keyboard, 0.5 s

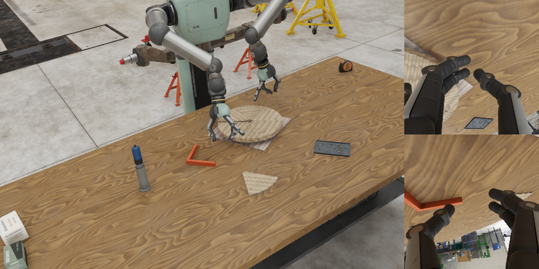R -15 950 1462, 1 84 -54, 96 -16 -23, 56, tips 0 -38 145, 23 36 147, 0 36 147, -23 98 133. L 257 928 1817, 28 96 6, 94 -29 19, 5, tips 0 13 145, 23 -11 147, 0 -11 147, -23 -102 129. Base. Camera 1801, -6 53 84, 99 11 0

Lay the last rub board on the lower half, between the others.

R> d38 f2 s73 k9 q5 L> a9 r2 w24 q9 l1
